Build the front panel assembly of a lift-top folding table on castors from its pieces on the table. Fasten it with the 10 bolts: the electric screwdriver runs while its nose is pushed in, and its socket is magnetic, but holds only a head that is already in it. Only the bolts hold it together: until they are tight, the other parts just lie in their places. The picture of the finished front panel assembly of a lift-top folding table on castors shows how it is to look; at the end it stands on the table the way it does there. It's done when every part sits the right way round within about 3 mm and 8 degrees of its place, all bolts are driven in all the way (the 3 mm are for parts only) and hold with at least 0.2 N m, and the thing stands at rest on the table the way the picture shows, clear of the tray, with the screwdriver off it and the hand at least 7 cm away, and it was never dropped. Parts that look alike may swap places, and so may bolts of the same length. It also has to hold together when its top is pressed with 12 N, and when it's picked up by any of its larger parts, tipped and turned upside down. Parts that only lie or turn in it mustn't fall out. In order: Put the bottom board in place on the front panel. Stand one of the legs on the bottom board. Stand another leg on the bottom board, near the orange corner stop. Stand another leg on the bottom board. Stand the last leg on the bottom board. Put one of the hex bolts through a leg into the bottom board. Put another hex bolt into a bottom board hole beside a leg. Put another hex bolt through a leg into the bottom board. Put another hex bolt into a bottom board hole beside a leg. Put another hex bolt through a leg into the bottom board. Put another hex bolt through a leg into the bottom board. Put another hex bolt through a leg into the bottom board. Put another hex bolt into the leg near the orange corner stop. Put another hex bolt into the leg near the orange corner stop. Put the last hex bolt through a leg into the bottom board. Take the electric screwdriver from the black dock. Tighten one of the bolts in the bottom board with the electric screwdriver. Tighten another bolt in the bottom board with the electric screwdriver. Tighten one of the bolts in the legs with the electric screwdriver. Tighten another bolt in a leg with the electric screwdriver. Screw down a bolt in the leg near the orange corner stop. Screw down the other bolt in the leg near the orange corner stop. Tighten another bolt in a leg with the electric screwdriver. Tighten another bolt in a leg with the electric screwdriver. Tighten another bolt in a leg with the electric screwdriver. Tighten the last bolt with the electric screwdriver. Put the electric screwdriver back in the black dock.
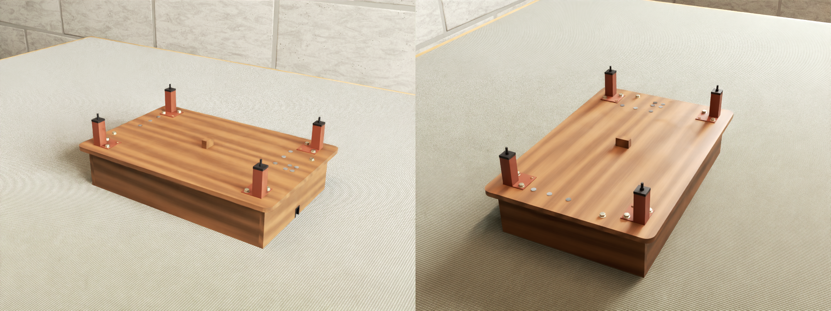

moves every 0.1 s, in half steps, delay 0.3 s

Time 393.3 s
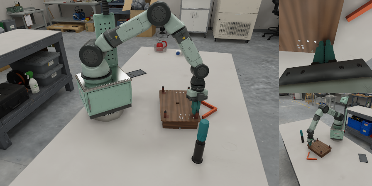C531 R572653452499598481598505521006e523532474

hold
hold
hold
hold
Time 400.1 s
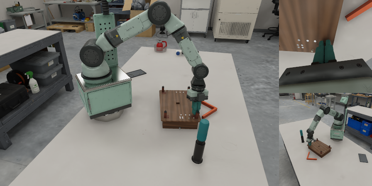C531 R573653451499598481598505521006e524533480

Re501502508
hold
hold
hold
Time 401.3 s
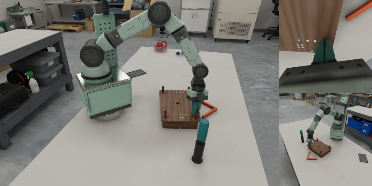C531 R573653451499598481598505521006e524533481

hold
hold
hold
hold
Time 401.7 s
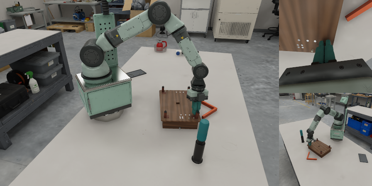C531 R573653451499598481598505521006e524533481

hold
hold
hold
hold
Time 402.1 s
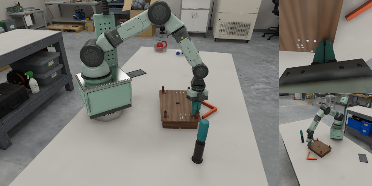C531 R573653451499598481598505521006e524533481

hold
hold
hold
hold
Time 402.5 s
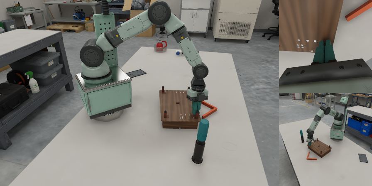C531 R573653451499598481598505521006e524533481

hold
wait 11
R500490502
R497472504502498500500
R493452517506494501500
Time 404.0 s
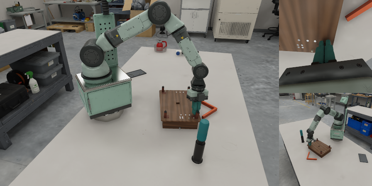C531 R573653451499598481598505521006e524533481

R484440538513486504500
R471448564523476508500
R457470588533468511500
R451486601538462516500
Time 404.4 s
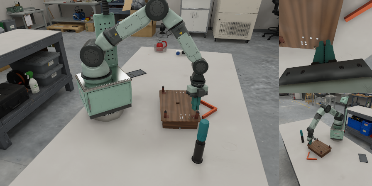C531 R571644456499599486596504527006e519525479

R446492605538460518500
R444498604537460522500
R444502604535460524500
R445502602532462528500
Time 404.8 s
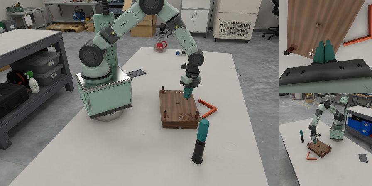C531 R561639476489599510585504553006e514519472

R443498600530462529500
R442498598529460531500
R442500598527460533500
R442500596522460536500
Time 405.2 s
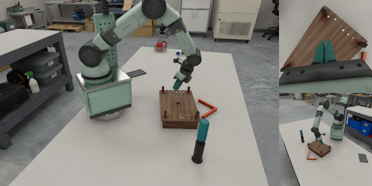C531 R549639499465590526564503576006e518525471

R442498592518462537500
R444506592516462537500
R447518587512464536500
R450536581508466536500
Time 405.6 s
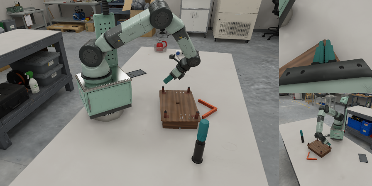C531 R536639520435571525538501593006e526537479

R456554572507470532500
R464564559504476527500
R470568546503480521500
R476566535501484516500
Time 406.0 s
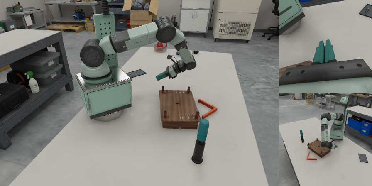C531 R525646538414549510512501599006e532560495

R484560524500490510500
R492550515501494506500
R497536506
R500522502
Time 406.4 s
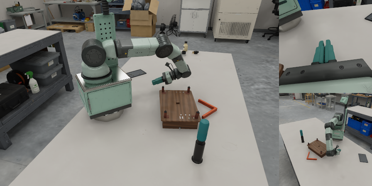C531 R520660546407537499499500600006e530583507

R500510500
hold
R500500500
hold
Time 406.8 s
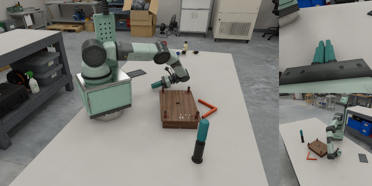C531 R520666547407536498498500600006e529590509

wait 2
R500502500
R500504500
R500506500
R500506500
R500506500
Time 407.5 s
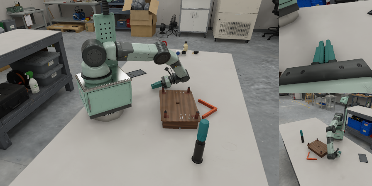C531 R520666547407536498498500600006e529590509

R500506500
R500506500
R500506500
R500506500
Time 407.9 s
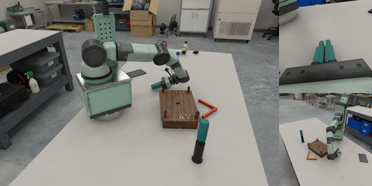C531 R520668547407536498498500600006e528592509

R500506500
R500506500
R500500500
hold
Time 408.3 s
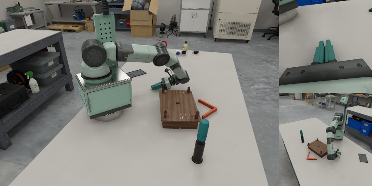C531 R520669547407536498498500600006e528593510

hold
hold
hold
hold
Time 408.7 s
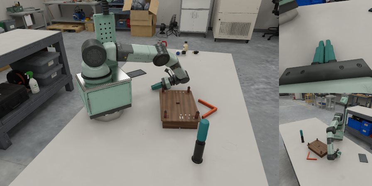C531 R520669547407536498498500600006e528593510

hold
R500500500500500500515
R500500500500500500514
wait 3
R502498500
R504494501
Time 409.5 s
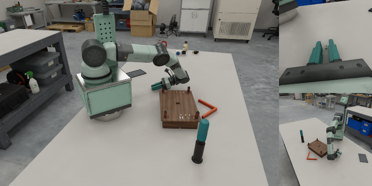C531 R520669547407536498498500600020e528593510

R504494501
hold
hold
hold
hold
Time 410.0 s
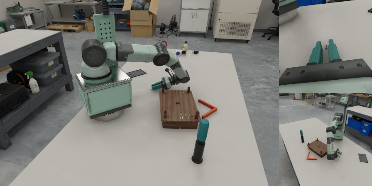C531 R521668547407536498498500600020e528592510

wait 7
R500500500500502500500
R496502499500510500500
R494504499500514500500
R496504499
R500504502
hold
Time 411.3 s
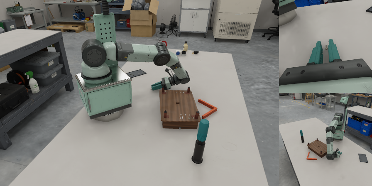C531 R520668547407536504504500600020e529591507

R500500500
hold
hold
hold
hold
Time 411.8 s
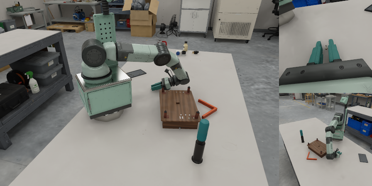C531 R520669547407536505505500600020e529591507

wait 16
R500500500500502500480
hold
hold
hold
hold
hold
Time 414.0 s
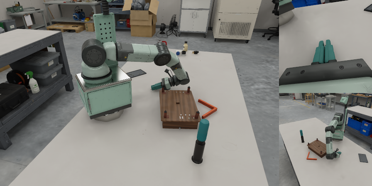C531 R520669547407536505506500600006e530591506

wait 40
R500492498
R500474498
R503454494501502496500
R508432485499506492500
R517420472498510488500
R525416461499514484500
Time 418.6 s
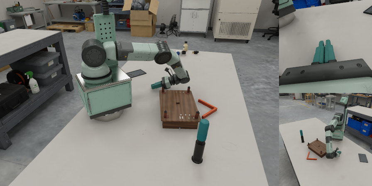C531 R520663546407537506506499600006e531584504

R530424450498520477500
R539434435494526473500
R545450424491528468500
R552470417487532466500
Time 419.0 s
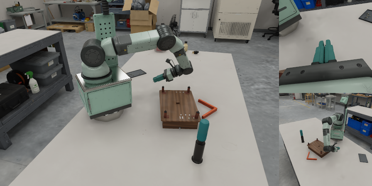C531 R525646538415550516518499598006e532558492

R555486414486534463500
R560496408482536463500
R558502408479536464500
R558504404475536466500
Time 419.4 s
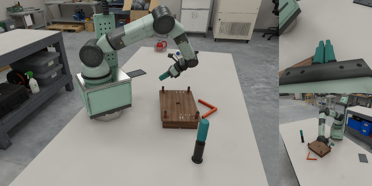C531 R534638522433569527538500592006e527540481

R558504402473534467500
R559502400471534469500
R557502400470536471500
R557500396468536472500
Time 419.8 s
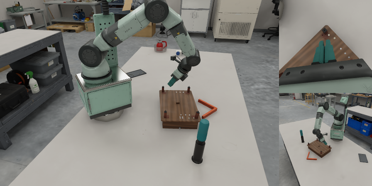C531 R548639499466590528565501576006e517524470

R555502398466534474500
R556506396463536478500
R553512401463536480500
R544520414466530484500
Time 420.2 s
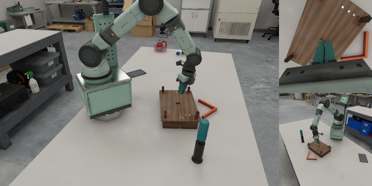C531 R561639476491599511583502555006e514519471

R536532429471524489500
R524544449481516493500
R513544470490508496500
R507536485496504499500
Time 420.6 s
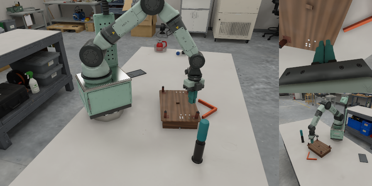C531 R571643456502599487594502533006e518524478

R503524494
R500514498498500500500
R500508500
R500504502
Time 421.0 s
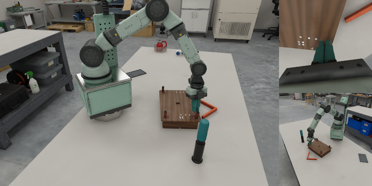C531 R573651452503598482596502529006e522530479

hold
hold
hold
hold
hold
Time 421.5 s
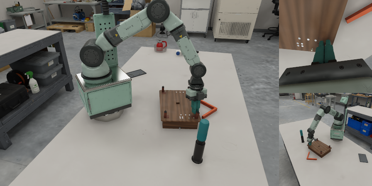C531 R573652452503598482596502529006e522531480

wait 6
R500502498
R501504496502500500500
hold
R500504498
R500504500
hold
R500502500
